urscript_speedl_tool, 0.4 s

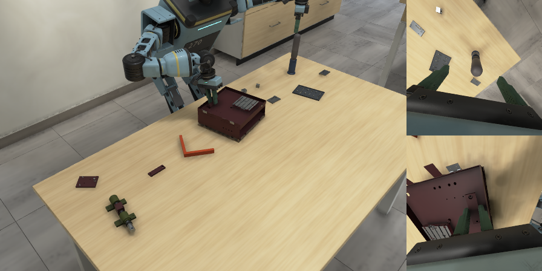R 42 905 1404, 17 98 -11, -80 20 57, 21. L 504 723 1860, 0 100 0, 28 0 96, 110. Base. Camera 1768, 0 62 78, 100 0 0

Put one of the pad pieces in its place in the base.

speedl(in_tool([0.000, 0.005, 0.008, 0.00, 0.00, 0.00]), a=5) # right
rq_move(255) # right
speedl(in_tool([0.000, 0.000, 0.000, 0.00, 0.00, 0.00]), a=5) # left
rq_move(0) # left
set_base([0.000, 0.000, 0.000])
